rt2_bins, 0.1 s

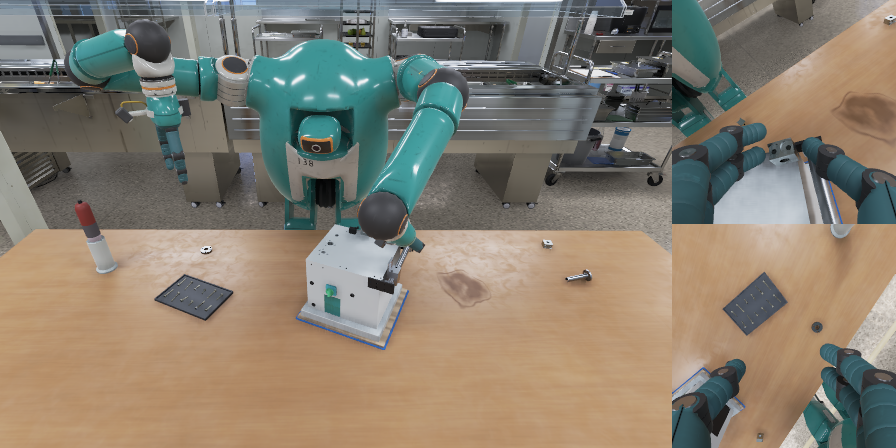R 372 -294 290, 1 0 -100, -86 -50 0, 67, tips 0 -44 152, 12 40 152, -12 41 153. L 450 169 174, -73 26 -63, 54 78 -31, 31, tips 0 24 145, 12 -23 147, -12 -23 147. Base. Camera 1094 40 607, -84 0 -54, 0 100 0

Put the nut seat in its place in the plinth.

0 128 128 128 128 128 128 0 128 129 128 128 132 127 128 132 127 128 128 128 128 128 128 192 128 128 128 128 128 128 128 128 128 128 128 128
